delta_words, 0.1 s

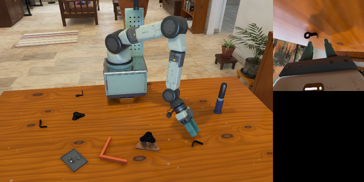R 284 765 794, 51 69 -51, 50 25 83, 40. Camera 817, -1 55 84, 100 1 0

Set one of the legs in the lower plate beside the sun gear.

R right 4 down 7 near 6 tipaway 0 close 27
